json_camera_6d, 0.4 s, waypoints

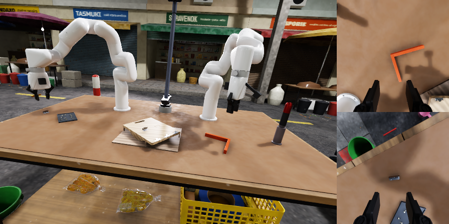R -804 -101 997, -7 95 32, 55 -23 80, 46. L 317 -22 768, -7 95 32, -70 18 -69, 46. Camera 391, 7 -95 -32
{"right": {"position": [-0.804, -0.101, 0.997], "rotation": [-0.830, -0.228, 0.508, 0.553, -0.228, 0.801], "gripper": 0.046}, "left": {"position": [0.317, -0.022, 0.768], "rotation": [0.708, 0.270, -0.653, -0.703, 0.181, -0.688], "gripper": 0.046}}

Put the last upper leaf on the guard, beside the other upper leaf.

{"right": {"position": [-0.819, -0.043, 1.027], "rotation": [-0.897, -0.199, 0.393, 0.435, -0.255, 0.863], "gripper": 0.046}, "left": {"position": [0.317, -0.022, 0.768], "rotation": [0.708, 0.270, -0.653, -0.703, 0.181, -0.688], "gripper": 0.046}}
